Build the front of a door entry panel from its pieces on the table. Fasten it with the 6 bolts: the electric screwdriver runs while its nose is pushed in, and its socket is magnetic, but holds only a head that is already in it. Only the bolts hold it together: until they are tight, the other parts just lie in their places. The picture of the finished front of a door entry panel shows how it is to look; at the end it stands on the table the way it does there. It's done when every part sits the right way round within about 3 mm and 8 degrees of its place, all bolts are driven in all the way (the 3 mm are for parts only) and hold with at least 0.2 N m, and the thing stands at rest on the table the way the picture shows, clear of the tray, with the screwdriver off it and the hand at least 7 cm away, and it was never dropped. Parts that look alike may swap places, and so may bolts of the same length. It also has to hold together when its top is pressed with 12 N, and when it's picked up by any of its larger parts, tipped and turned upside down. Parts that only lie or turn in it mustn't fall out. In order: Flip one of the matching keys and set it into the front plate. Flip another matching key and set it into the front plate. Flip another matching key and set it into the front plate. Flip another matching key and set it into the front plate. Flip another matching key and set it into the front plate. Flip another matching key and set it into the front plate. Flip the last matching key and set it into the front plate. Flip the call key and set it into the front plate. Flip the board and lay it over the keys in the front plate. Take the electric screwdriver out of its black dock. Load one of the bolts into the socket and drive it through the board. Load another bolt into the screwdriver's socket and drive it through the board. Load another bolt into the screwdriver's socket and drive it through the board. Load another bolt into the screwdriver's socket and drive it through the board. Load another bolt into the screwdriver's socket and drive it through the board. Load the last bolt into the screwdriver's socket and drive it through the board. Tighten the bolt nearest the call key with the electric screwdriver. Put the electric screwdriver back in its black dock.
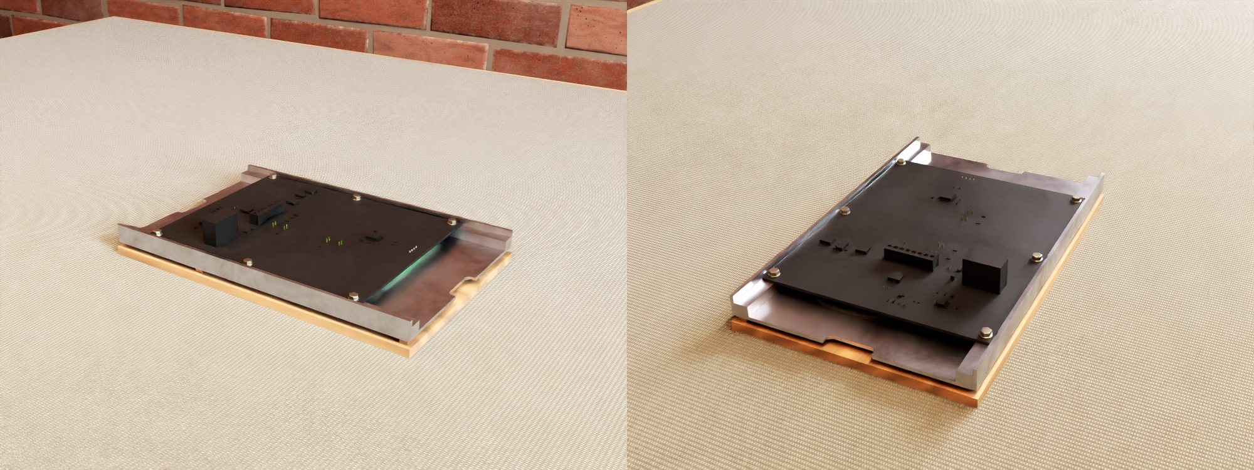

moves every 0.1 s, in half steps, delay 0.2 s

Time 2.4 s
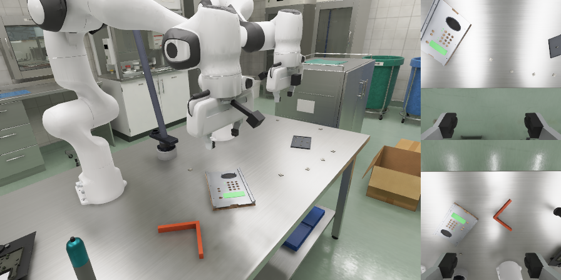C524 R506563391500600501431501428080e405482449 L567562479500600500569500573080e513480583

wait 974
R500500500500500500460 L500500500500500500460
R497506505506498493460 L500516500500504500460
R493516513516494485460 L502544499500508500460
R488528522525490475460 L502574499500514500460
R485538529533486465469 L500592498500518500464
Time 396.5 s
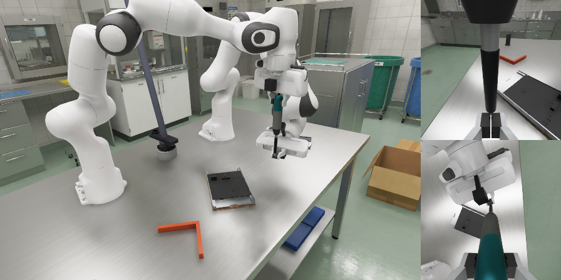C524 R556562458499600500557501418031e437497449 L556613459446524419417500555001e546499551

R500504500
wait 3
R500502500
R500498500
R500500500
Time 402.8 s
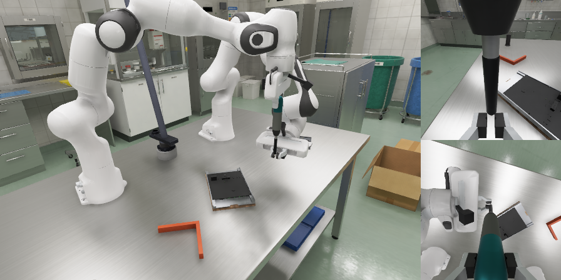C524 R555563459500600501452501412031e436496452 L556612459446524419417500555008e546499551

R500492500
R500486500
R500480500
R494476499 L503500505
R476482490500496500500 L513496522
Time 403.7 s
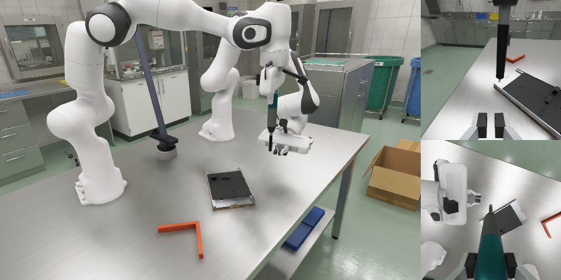C524 R550558456500600501456501410031e431492452 L559611463447524419417500555008e547497553

R410534464500480502500 L556514592541492500500
R412536464498478501500 L553518593544490498500
R410538464498478501500 L551516593544490496500
R410538466500480502500 L551518593545488494500
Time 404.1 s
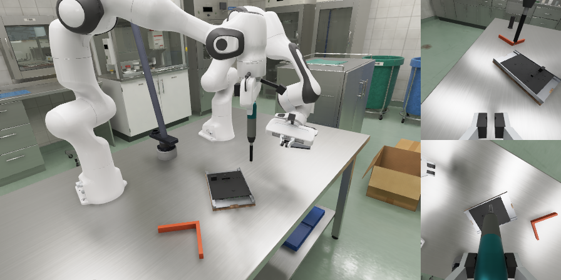C524 R529565448501600502472502404031e414484455 L572613484451544425414486548008e544492561

R412540466500480502500 L551520593545486494500
R415540467500480502500 L551520593543484494500
R417540468500480502500 L551518593543482492500
R430538473500482502500 L551520593543482492500
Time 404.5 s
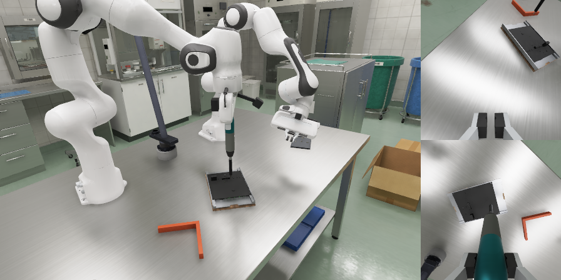C524 R510574441501600501488501401031e401481459 L584617505459568438409476533008e540488567

R447536481500486500500 L551522593541480492500
R468528488500492500500 L553522593540480489500
R485520494500496502500 L553518593540480487500
R496508499500498502500 L555516594541478485500
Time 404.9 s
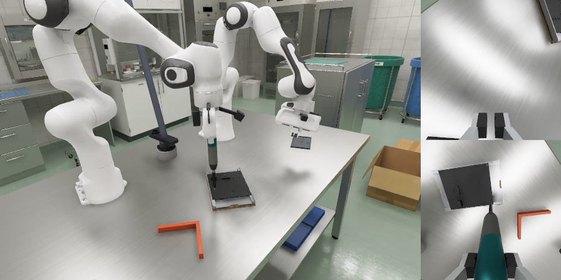C524 R496583436501600501501501400031e392480461 L595621525471585456404474512008e539487571

L556516592539476485500
L554520589537476484500
L551528587535478484500
L542534574530480485500
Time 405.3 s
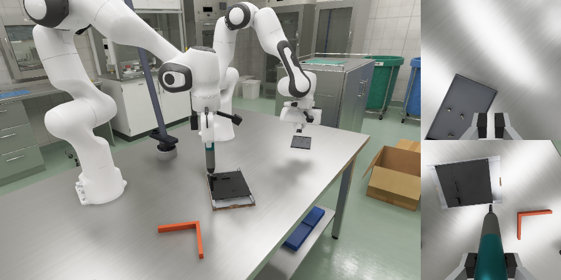C524 R495585435500600501502501400031e392480461 L607624545486597478402483489008e540487573

L531536557524484485500
L519532531517490488500
L509526514510494492500
L503516503
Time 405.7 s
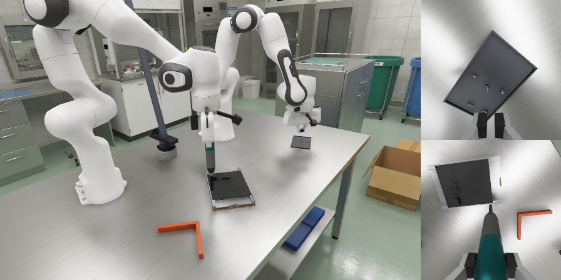C524 R495585435500600501502501400031e392480461 L615631559497600496404497473008e545490569

L500506500502500499500
hold
hold
hold
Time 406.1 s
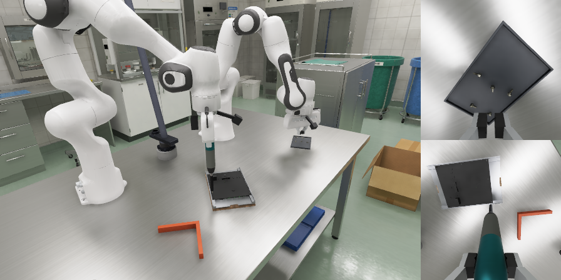C524 R495585435500600501502501400031e392480461 L615634560500600500404500472008e548492566

hold
hold
hold
hold
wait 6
